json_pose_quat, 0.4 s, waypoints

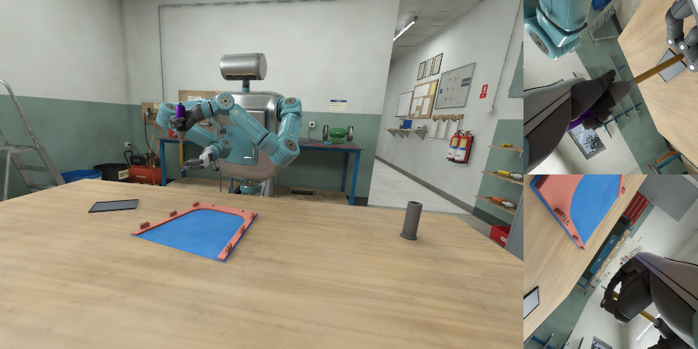R 515 -45 154, 69 -69 -19, 71 71 0, 0, tips 18 40 106, 19 52 108, 6 45 63. L 561 -52 301, 91 -22 -36, 25 97 4, 0, tips 65 -96 79, 21 -32 77, 5 -28 63. Base. Camera 1191 588 353, -89 -39 -24, -41 91 4
{"right": {"position": [0.515, -0.045, 0.154], "rotation": [0.586, 0.294, 0.714, -0.244], "gripper": 0.000, "thumb": [0.018, 0.040, 0.106], "index": [0.019, 0.052, 0.108], "middle": [0.006, 0.045, 0.063]}, "left": {"position": [0.561, -0.052, 0.301], "rotation": [0.563, 0.116, 0.817, -0.056], "gripper": 0.000, "thumb": [0.065, -0.096, 0.079], "index": [0.021, -0.032, 0.077], "middle": [0.005, -0.028, 0.063]}, "base": [0.000, 0.000, 0.000]}

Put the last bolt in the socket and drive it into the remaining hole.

{"right": {"position": [0.514, -0.046, 0.154], "rotation": [0.585, 0.297, 0.714, -0.245], "thumb": [0.018, 0.044, 0.104], "index": [0.021, 0.046, 0.104], "middle": [0.006, 0.045, 0.064]}, "left": {"position": [0.561, -0.056, 0.301], "rotation": [0.557, 0.157, 0.811, -0.085], "thumb": [0.064, -0.095, 0.080], "index": [0.022, -0.033, 0.070], "middle": [0.005, -0.033, 0.058]}, "base": [0.000, 0.001, 0.001]}
